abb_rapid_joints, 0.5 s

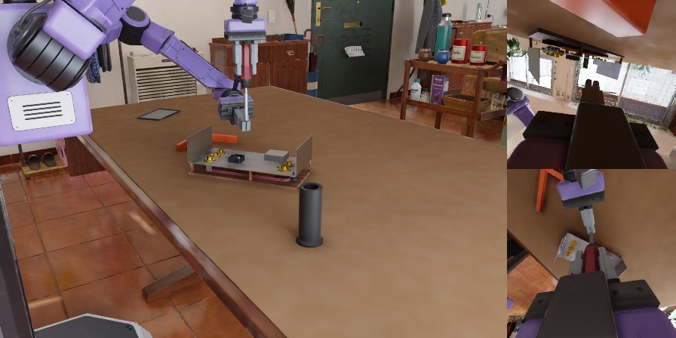R joints 137 3 41 77 -5 -86 -11, 536 -37 989, -1 0 -100, 98 -22 -1, 28. L joints 97 19 44 70 48 -70 74, 538 -24 842, -20 -94 -26, 98 -21 1, 2. Torso joints 663. Base. Camera -7 -1072 1155, 45 82 -35, 88 -48 -2
T_ROB_R: MoveAbsJ [137.3,3.0,41.2,77.1,-4.8,-85.9,-10.9], vmax, fine, tool0;
T_ROB_R: g_MoveTo 28.3;
T_ROB_L: MoveAbsJ [96.9,19.5,43.9,70.2,48.1,-69.6,74.1], vmax, fine, tool0;
T_ROB_L: g_MoveTo 1.7;
Set_torso [662.6];
Set_base [0.0,0.0,0.0];

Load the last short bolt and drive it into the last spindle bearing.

T_ROB_R: MoveAbsJ [137.5,3.0,41.2,77.2,-4.8,-85.9,-10.8], vmax, fine, tool0;
T_ROB_R: g_MoveTo 0.0;
T_ROB_L: MoveAbsJ [96.9,19.7,43.9,70.1,48.1,-69.9,74.2], vmax, fine, tool0;
T_ROB_L: g_MoveTo 9.7;
